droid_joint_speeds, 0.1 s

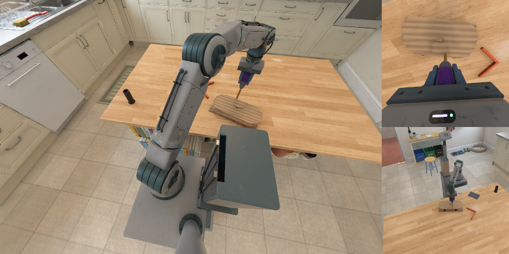R joints 108 43 -23 65 16 75 -28, -252 -545 203, -1 -1 -100, 98 -19 -1, 34. Torso joints 431. Base. Head -80 58. Camera -65 82 668, 9 -52 -85, -99 -17 0

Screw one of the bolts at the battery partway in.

[0.00, 0.01, 0.01, 0.04, 0.00, -0.06, -0.06, 0.78, 0.000, 0.000, 0.000, 0.00, 0.00, 0.00]
